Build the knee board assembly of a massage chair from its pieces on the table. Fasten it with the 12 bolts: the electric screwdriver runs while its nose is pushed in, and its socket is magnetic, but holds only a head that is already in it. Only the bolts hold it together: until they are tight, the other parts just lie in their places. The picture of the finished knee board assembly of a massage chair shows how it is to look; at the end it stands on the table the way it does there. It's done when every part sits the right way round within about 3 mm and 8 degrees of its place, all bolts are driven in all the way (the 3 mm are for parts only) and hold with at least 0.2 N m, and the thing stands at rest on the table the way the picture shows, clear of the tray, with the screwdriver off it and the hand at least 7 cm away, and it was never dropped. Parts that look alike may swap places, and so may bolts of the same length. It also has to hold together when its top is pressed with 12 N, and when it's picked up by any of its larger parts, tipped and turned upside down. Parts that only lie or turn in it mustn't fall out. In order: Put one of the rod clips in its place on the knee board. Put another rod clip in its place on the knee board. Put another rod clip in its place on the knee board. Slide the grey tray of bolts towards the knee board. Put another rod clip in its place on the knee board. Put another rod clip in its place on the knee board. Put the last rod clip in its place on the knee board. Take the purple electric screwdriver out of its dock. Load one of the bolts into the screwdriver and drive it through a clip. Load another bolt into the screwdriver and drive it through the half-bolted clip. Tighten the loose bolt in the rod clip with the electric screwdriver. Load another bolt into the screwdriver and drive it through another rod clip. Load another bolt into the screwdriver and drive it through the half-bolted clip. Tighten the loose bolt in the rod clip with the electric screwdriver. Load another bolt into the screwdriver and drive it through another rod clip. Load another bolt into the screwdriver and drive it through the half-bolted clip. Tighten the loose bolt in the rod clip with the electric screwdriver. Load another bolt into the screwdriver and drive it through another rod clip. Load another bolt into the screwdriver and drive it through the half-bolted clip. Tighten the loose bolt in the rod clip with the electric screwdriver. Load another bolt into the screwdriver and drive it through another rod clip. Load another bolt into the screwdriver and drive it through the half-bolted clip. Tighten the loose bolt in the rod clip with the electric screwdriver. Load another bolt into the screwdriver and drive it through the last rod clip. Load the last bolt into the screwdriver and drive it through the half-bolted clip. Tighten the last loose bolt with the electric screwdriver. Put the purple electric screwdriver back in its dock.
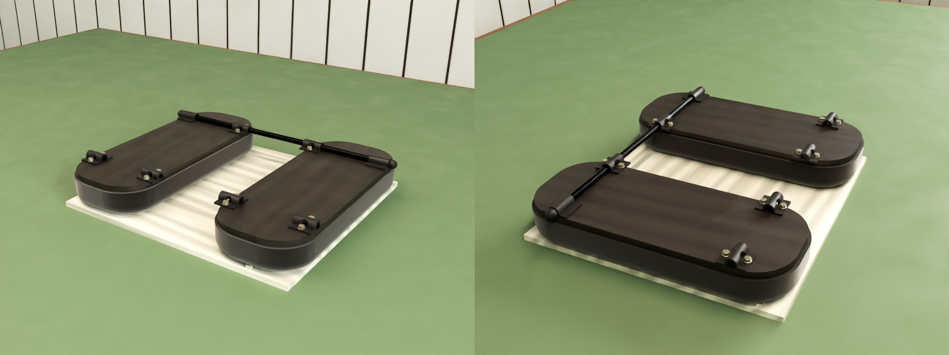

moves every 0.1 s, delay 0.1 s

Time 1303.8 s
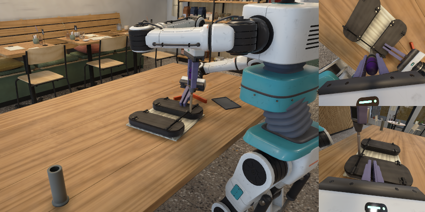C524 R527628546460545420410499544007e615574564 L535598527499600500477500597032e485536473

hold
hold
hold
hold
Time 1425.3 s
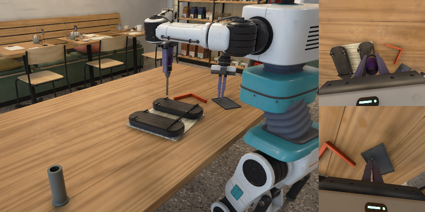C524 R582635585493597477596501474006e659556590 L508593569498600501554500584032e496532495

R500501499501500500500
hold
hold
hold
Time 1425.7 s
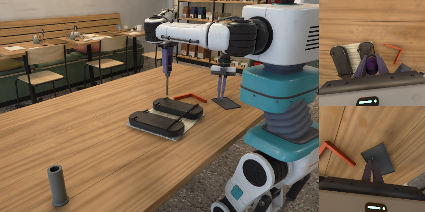C524 R582636585493597478596501474007e660556590 L508593569498600501554500584032e496532495

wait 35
R500503500500499500500
R500508500500497500500
R501511500500497500500
R500510500
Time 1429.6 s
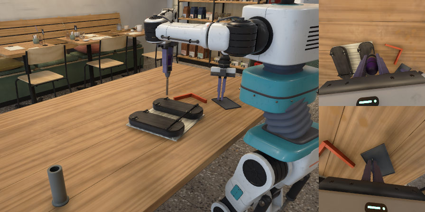C524 R582638585494597478597501476007e659556589 L508593569498600501554500584032e496532495

R500506500
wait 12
R500502500500500500493
hold
hold
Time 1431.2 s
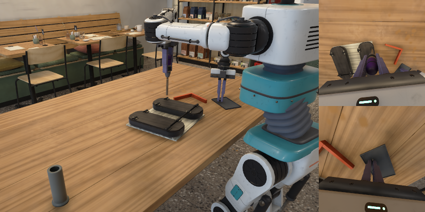C524 R582640585494597478597501477007e658557589 L508593569498600501554500584032e496532495

hold
hold
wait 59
R501500500
R501492500
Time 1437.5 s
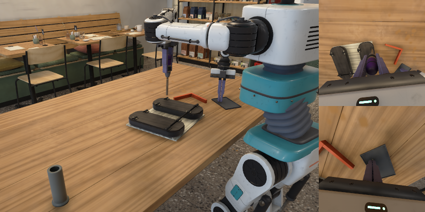C524 R582640585494597478597501477002e658557589 L508593569498600501554500584032e496532495

R499481499501498499500
R495469497505493499500
R490465494509488498500
R485467493512485498500
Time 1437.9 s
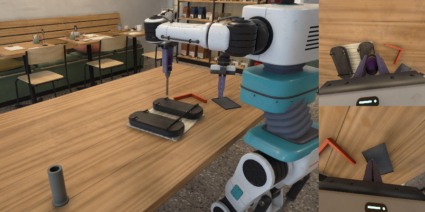C524 R581630584496598483599501484002e656552591 L508593569498600501554500584032e496532495

R481473491514483498500
R478478490515482500500e472482501
R476481488516482501500
R476484487515482502500
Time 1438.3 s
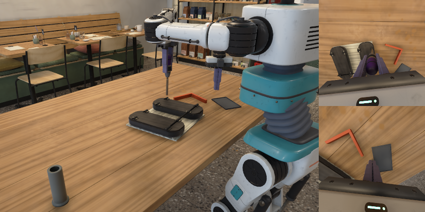C524 R572619580499600504600501510002e645545591 L508593569498600501554500584032e496532495

R475487486515481503500
R474489486514481505500
R473491486514482506500
R472494486514482506500
